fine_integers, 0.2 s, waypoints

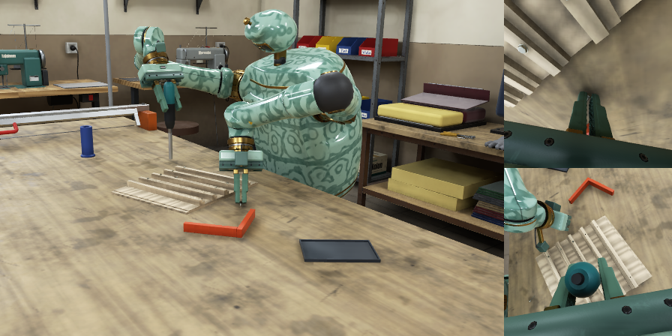R 568 27 226, 0 60 -80, 100 0 0, 30. L 492 251 15, 23 36 -90, -84 54 0, 6. Base. Camera 1205 1282 439, -57 -78 -26, -81 58 2
56774,2659,22603,-18496,-18493,-6206,2950,49215,25146,1512,-13116,24054,2911,565,0,0,0

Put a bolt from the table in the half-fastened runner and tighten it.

56850,2654,22647,-18495,-18482,-6125,121,49200,25118,1843,-13176,24091,2902,0,0,-25,-1
